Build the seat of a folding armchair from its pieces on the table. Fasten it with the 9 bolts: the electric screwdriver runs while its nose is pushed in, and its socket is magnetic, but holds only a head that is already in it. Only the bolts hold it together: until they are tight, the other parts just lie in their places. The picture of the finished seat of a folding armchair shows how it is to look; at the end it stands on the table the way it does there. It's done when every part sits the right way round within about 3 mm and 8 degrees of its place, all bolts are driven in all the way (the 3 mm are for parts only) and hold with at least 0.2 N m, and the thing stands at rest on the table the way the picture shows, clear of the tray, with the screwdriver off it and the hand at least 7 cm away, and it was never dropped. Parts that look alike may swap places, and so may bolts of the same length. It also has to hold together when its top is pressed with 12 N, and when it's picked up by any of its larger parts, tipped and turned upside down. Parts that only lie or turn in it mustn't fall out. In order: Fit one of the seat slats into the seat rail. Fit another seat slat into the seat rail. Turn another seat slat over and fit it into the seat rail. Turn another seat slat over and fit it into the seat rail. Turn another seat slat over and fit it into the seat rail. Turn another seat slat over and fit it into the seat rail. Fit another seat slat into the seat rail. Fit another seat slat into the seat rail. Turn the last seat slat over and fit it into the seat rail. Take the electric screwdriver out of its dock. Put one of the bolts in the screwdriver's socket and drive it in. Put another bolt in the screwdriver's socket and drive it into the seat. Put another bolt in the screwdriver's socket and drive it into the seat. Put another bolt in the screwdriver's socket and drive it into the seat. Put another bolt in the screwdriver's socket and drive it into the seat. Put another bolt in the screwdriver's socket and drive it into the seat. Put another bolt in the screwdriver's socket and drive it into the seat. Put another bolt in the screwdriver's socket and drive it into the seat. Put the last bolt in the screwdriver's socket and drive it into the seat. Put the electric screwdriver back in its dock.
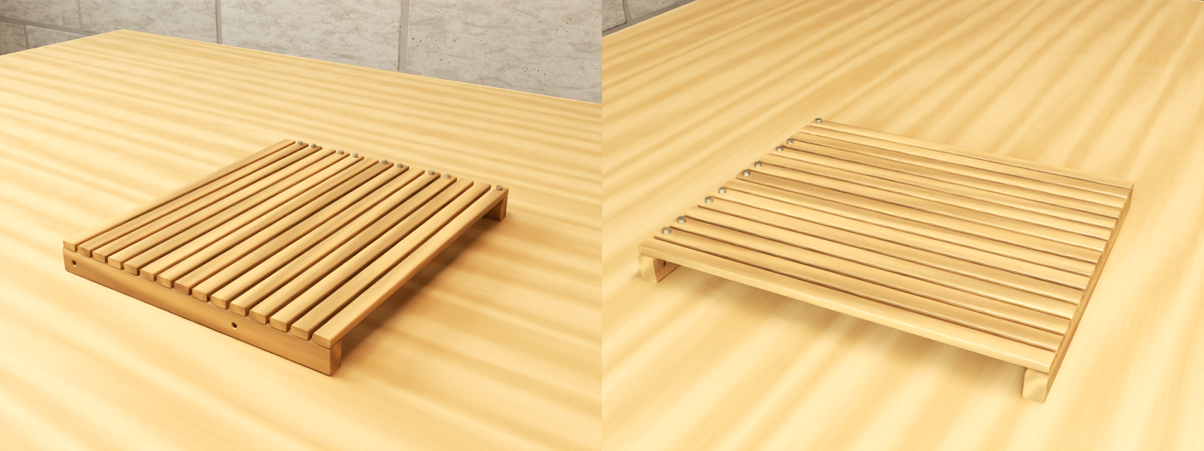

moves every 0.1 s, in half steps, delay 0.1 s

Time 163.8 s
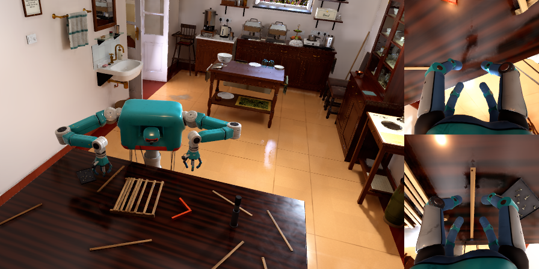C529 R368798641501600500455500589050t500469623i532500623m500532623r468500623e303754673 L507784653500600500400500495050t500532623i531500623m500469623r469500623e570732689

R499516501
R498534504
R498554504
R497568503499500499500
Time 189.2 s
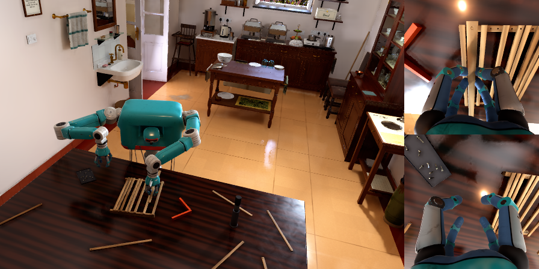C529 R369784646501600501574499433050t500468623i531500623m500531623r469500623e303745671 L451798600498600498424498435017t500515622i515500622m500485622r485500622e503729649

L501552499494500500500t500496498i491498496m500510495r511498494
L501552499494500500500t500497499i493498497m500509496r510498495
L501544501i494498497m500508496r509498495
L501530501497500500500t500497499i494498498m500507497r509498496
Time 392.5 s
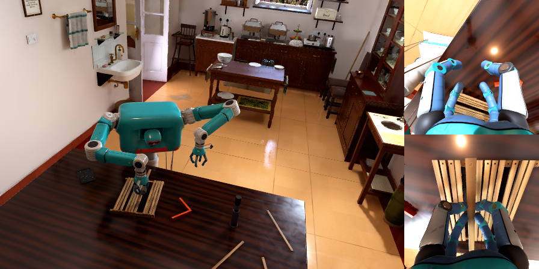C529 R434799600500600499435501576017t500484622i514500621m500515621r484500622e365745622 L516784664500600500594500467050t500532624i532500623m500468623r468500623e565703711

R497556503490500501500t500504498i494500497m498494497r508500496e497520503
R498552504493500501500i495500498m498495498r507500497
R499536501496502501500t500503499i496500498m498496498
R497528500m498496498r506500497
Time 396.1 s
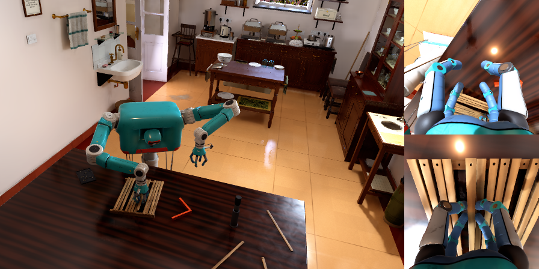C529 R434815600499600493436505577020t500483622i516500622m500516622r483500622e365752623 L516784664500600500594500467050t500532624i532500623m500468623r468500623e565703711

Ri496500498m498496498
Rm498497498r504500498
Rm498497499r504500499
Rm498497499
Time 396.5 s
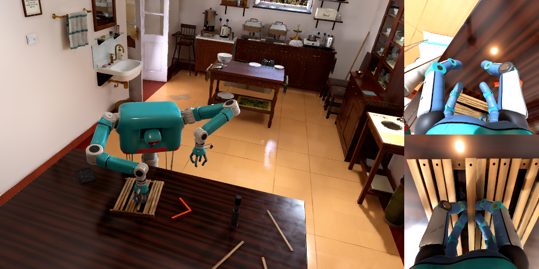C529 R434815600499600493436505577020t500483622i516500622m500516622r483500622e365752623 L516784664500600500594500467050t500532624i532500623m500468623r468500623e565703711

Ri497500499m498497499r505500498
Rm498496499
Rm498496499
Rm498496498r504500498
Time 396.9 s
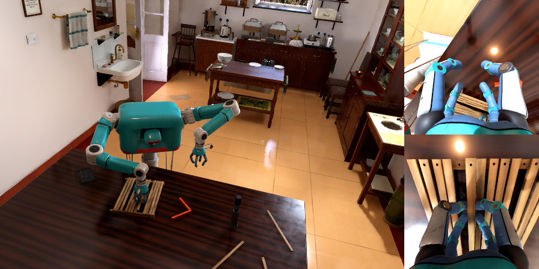C529 R434815600499600493436505577020t500483622i516500622m500516622r483500622e365752623 L516784664500600500594500467050t500532624i532500623m500468623r468500623e565703711

Rm498496498
R500498500m498497498
R500498497m498497499
Rm498497499
Rm498496499
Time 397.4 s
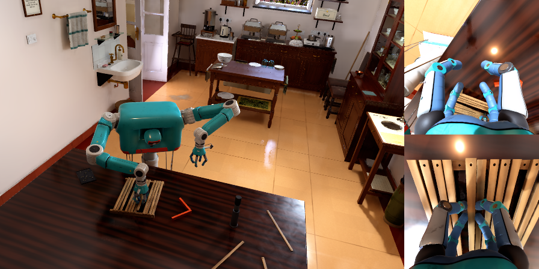C529 R434815600499600493436505577020t500483622i516500622m500516622r483500622e365753623 L516784664500600500594500467050t500532624i532500623m500468623r468500623e565703711

R500498503m498496498r505500498
Rm498496498
R498498504m498496498
Rm498497499r504500499
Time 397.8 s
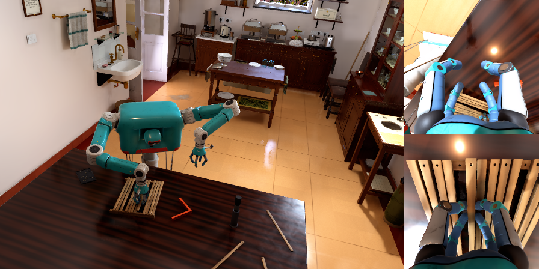C529 R434816600499600493436505577020t500483622i516500622m500516622r483500622e365753623 L516784664500600500594500467050t500532624i532500623m500468623r468500623e565703711

Rm498497499
R499496501m498497499
R499496499m498496498r504500498
R500496497m498496498
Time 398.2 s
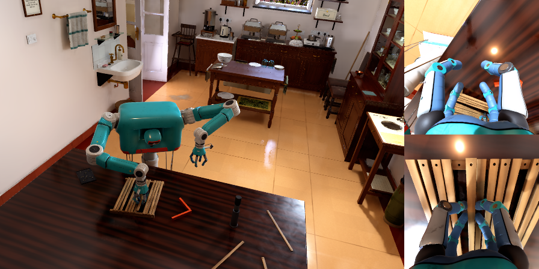C529 R434816600499600493436505577020t500483622i516500622m500516622r483500623e365753623 L516784664500600500594500467050t500532624i532500623m500468623r468500623e565703711

R504496499m498496498
Rm498497499
R504496502m498497499r505500498
Rm498496499
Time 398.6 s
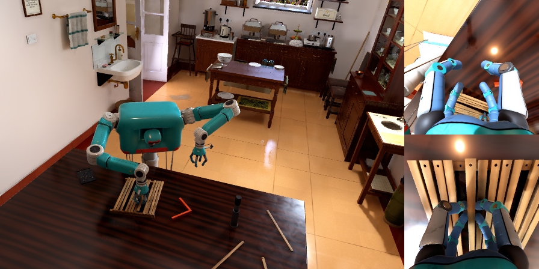C529 R434816600499600493436505577020t500483622i516500622m500516622r483500622e366753623 L516784664500600500594500467050t500532624i532500623m500468623r468500623e565703711

Rm498496498
R500498503m498496498
Rm498497498
R500496503m498497499
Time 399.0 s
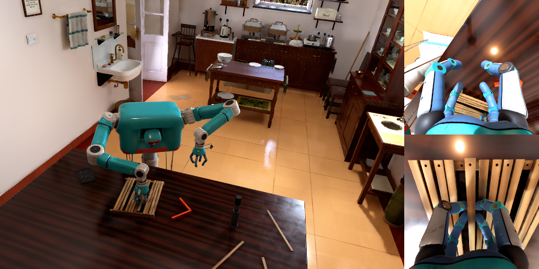C529 R435816600499600493436505577020t500483622i516500622m500516622r483500622e366753623 L516784664500600500594500467050t500532624i532500623m500468623r468500623e565703711

Rm498497499
Rm498496499
Rm498496498
Rm498496498
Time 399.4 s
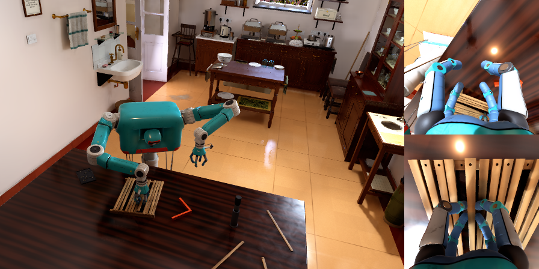C529 R435816600499600493436505577020t500483622i516500622m500516622r483500622e366753623 L516784664500600500594500467050t500532624i532500623m500468623r468500623e565703711

Rm498497499
Rm498497499
Rm498497499
Rm498496498
Rm498496498r505501498
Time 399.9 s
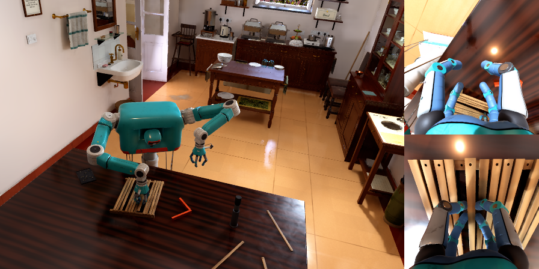C529 R435816600499600493436505577020t500483622i516500622m500516622r483500622e366753623 L516784664500600500594500467050t500532624i532500623m500468623r468500623e565703711

Rm498496499r505501498
Rm498497499r504501498
Ri496501498m498497499r504501498
Ri496501498m498496498
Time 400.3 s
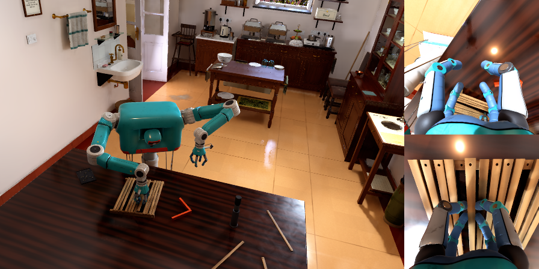C529 R435816600499600493436505577020t500483622i516500622m500516622r483500622e366753623 L516784664500600500594500467050t500532624i532500623m500468623r468500623e565703711

Ri496501498m498496498r505501498
Rm498496499
Ri497501499m498497499r504501499
Ri497501499m498497499
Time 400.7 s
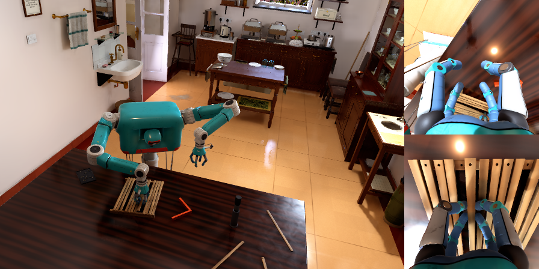C529 R435816600499600493436505577020t500483623i516500622m500516622r483500622e366753623 L516784664500600500594500467050t500532624i532500623m500468623r468500623e565703711

Ri497501498m498496498r505501498
Ri496501498m498496498r505501498
Rm498497499r505501498
Ri497501499m498497499r504501498
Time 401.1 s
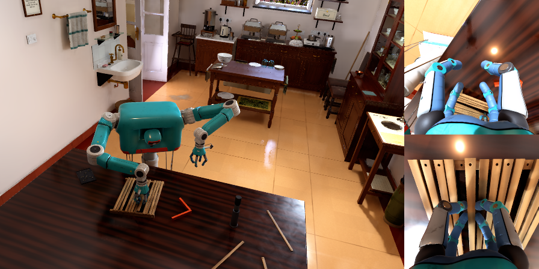C529 R435816600499600493436505577020t500483623i516500622m500516622r483500622e366753623 L516784664500600500594500467050t500532624i532500623m500468623r468500623e565703711

Ri497501499m498497499r504501498
Ri497501499m498496499r504501498
Ri496501498m498496498r504501498
Ri496501498m498496498r504501498
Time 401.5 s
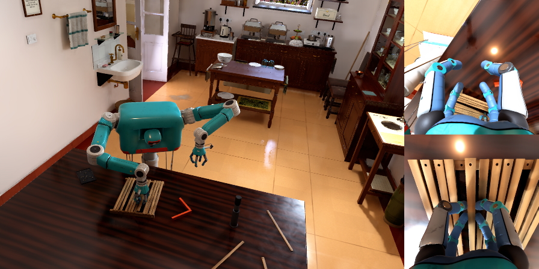C529 R435816600499600493436505577020t500483623i516500622m500516622r483500622e366753623 L516784664500600500594500467050t500532624i532500623m500468623r468500623e565703711

Ri496501498m498496498r504501498
Ri497501499m498497499
Ri497501499m498497499r504501499
Ri497501499m498497499r504501499
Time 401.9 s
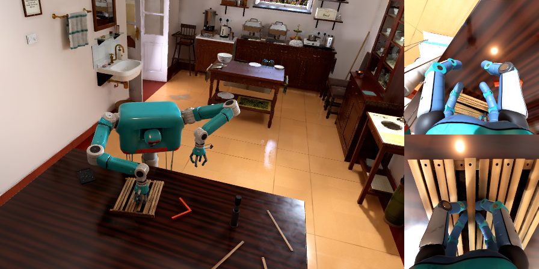C529 R435816600499600493436505577020t500483623i516500622m500516622r483500622e366753623 L516784664500600500594500467050t500532624i532500623m500468623r468500623e565703711

Ri497501499m498496499
Ri497501499m498496498r505501498
Ri496501499m498496498r505501498
Ri496501498m498496498r505501498
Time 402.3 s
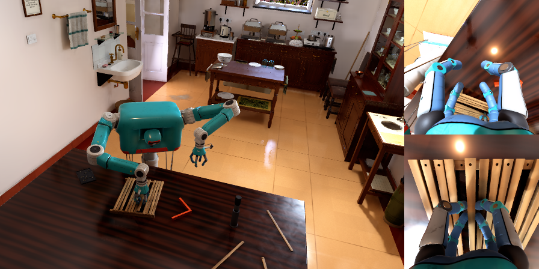C529 R435816600499600493436505577020t500483623i516500622m500516622r483500622e366753623 L516784664500600500594500467050t500532624i532500623m500468623r468500623e565703711

Ri496501499m498496499r504501498
Ri497501499m498497499r504501498
Ri497501499m498496499r504501498
R499498501i496501498m498496498r504501498
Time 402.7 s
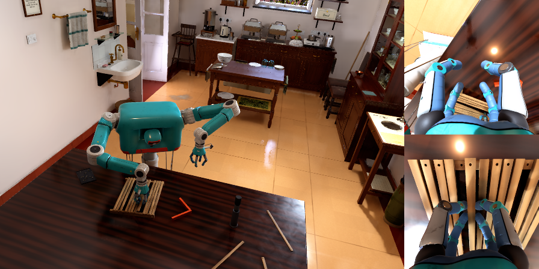C529 R435816600499600493436505577020t500483623i516500622m500516622r483500622e366753623 L516784664500600500594500467050t500532624i532500623m500468623r468500623e565703711

R496498501i496501498m498496498r504501498
Ri497501498m498496498r504501498
R497496503i497501499m499496499r504501499
Rt500501499i498500499m499498499r502500499
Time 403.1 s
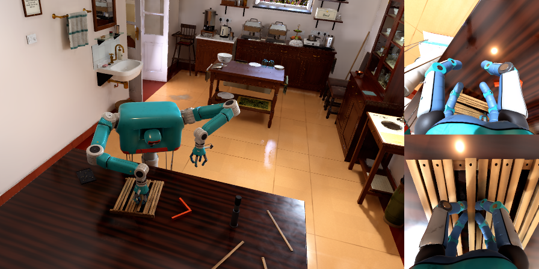C529 R434816600499600493436505577020t500483623i516500622m500516622r483500622e366753623 L516784664500600500594500467050t500532624i532500623m500468623r468500623e565703711

Rt500499500i500500501m500501500r499500500
Rt500498500i501500500m500502500r498500500
Rt500500501i500500499m500501500r500500499
Rt500499500i501500500m500501500r499500500
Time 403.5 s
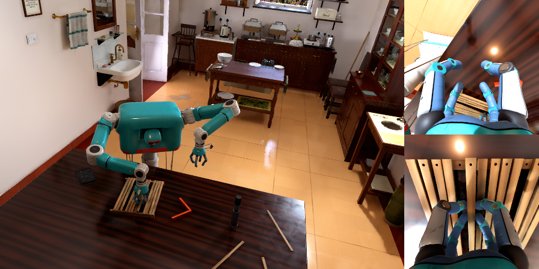C529 R434816600499600493436505577023t500481623i517500623m500517622r482500623e366753623 L516784664500600500594500467050t500532624i532500623m500468623r468500623e565703711

R499494501t500497500i503500500m500503500r497500500
R499482501504500499500t500496499i504500500m500504500r496500500
R500464500511500497500m500503500r497500500
R499454499514500498500t500498500i503500500m500502500
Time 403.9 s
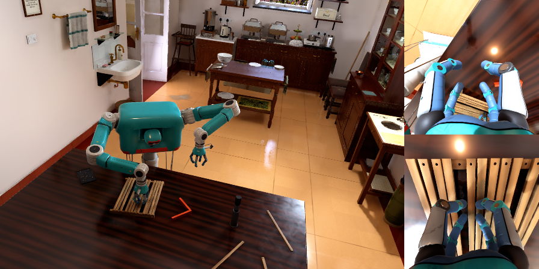C529 R434815600499600494436504577028t500478623i519500622m500520622r479500622e365753623 L516784664500600500594500467050t500532624i532500623m500468623r468500623e565703711

R499456499516498499500i503500501m500502501r498500501
R500468500511500500500m500502501
hold
hold
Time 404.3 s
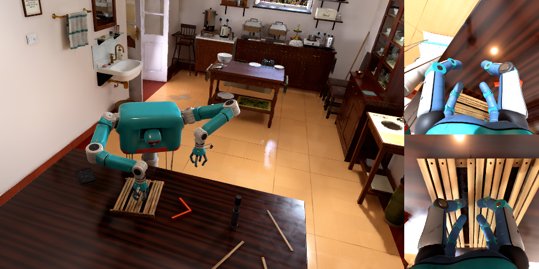C529 R434807600500600505436496577032t500477623i523500623m500522623r477500623e366749623 L516784664500600500594500467050t500532624i532500623m500468623r468500623e565703711

R499496501m500501500
hold
hold
hold
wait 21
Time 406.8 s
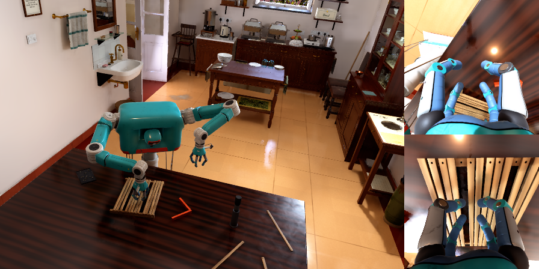C529 R434807600500600505436496577034t500477623i523500623m500524623r477500623e366749623 L516784664500600500594500467050t500532624i532500623m500468623r468500623e565703711

hold
hold
hold
hold
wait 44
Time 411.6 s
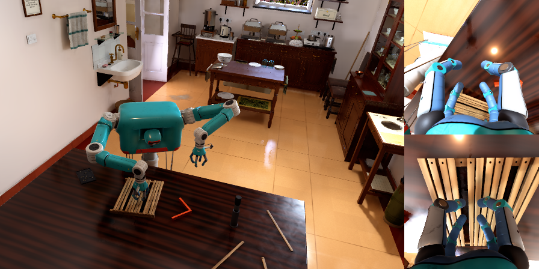C529 R434807600500600505436496577034t500477623i523500623m500524623r477500623e366749623 L516784664500600500594500467050t500532624i532500623m500468623r468500623e565703711

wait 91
R500484500
R500464500
R499438501
R499418501
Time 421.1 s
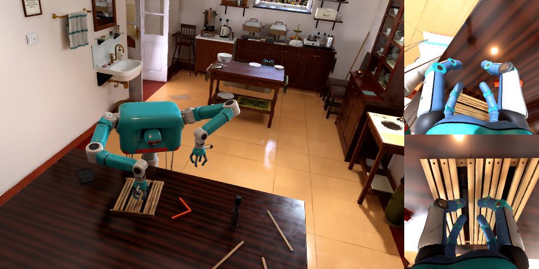C529 R434805600500600505436496577034t500477623i523500623m500524623r477500623e366748623 L516784664500600500594500467050t500532624i532500623m500468623r468500623e565703711

R496406501
R497400503
R498396504
R501392504t500498500i502500500m500501500r498500500e507440502
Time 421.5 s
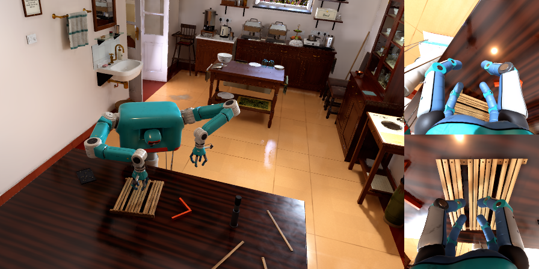C529 R433785600500600505436496577034t500477623i523500623m500524623r477500623e366738622 L516784664500600500594500467050t500532624i532500623m500468623r468500623e565703711

R500402503500506500500t500492500i509500500m500508500r492500500 Le499496501
R497418497500518500500r492500500
R496438493499534501500e504450507
R495462489500552503500
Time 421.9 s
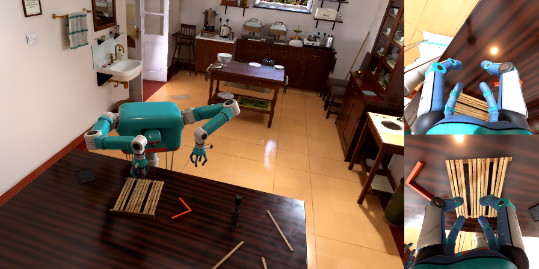C529 R433764600500600504441497580045t500470623i529500623m500529623r471500623e367726623 L516783664500600500594500467050t500532624i532500623m500468623r468500623e564703711

R495474486500568503500 L501496501
R492488486497580503500e499486501
R491494484497586503500
R491496484497588503500
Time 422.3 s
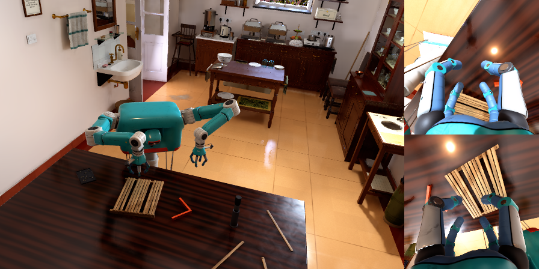C529 R432759597500600504485496599050t500469623i532500623m500531623r468500623e367721623 L516783664500600500594500467050t500532624i532500623m500468623r468500623e564703711

R489500486498588504500
R491496484499588501500e497492503
R489494486499588501500
R489494486497588503500
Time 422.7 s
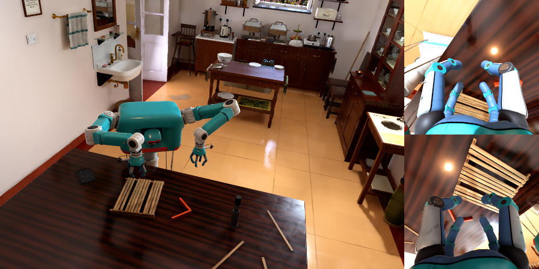C529 R430759593500600503549497587050t500469623i532500623m500532623r468500623e367720624 L516784664500600500594500467050t500532624i532500623m500468623r468500623e564703711

R491494484497588503500
R489498483499588501500
R491496484499586501500e499490501
R491496484499586501500
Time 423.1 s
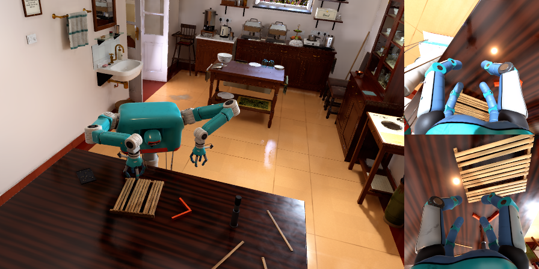C529 R428759589500600502592499538050t500469623i532500623m500532623r468500623e366719624 L516784664500600500594500467050t500532624i532500623m500468623r468500623e564703711

R491494484499588501500
R491498484499588501500
R491496484497588500500
R491496484497588500500e500492503
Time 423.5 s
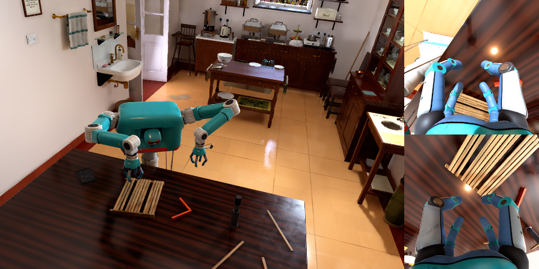C529 R426759585500600502597500474050t500469623i532500623m500532623r468500623e367718624 L516784664500600500594500467050t500532624i532500623m500468623r468500623e564703711

R491496484499586501500
R492496486500582500500
R493496490499568499500
R493498493499550499500
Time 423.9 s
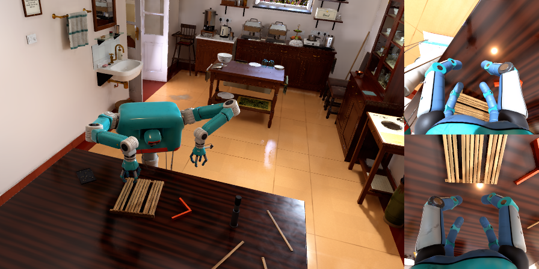C529 R425759582500600501567501426050t500469623i532500623m500532623r468500623e367717624 L516784664500600500594500467050t500532624i532500623m500468623r468500623e564703711

R496496496499530501500
hold
R500496503500502500500
hold
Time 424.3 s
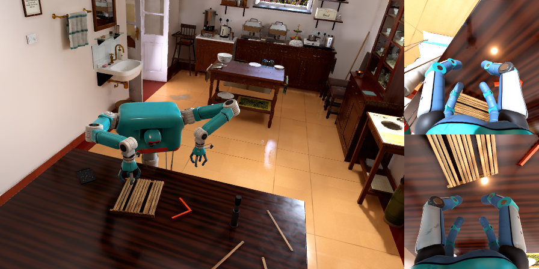C529 R424759580500600500540500408050t500469623i532500623m500532623r468500623e367717624 L516784664500600500594500467050t500532624i532500623m500468623r468500623e564703711

R499496501
hold
hold
hold
R504496502 L501496504 B499500505
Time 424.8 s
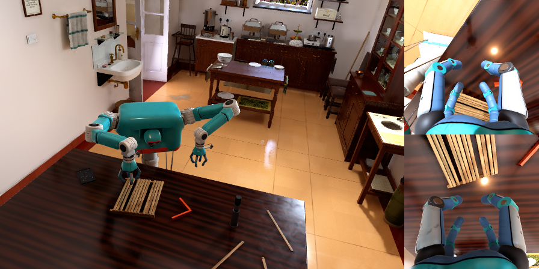C529 R424759580501600500540500408050t500469623i532500623m500532623r468500623e367717624 L516784664500600500594500467050t500532624i532500623m500468623r468500623e564703711

R513496502500498500500 L505496509500498500500 B497500513
R528496504500494500500 L511496520500494500500 B496500524
R539494507500492500500 L516498529500492500500 B494501533
R545496504500492500500 L520498527500492500500 B492502541
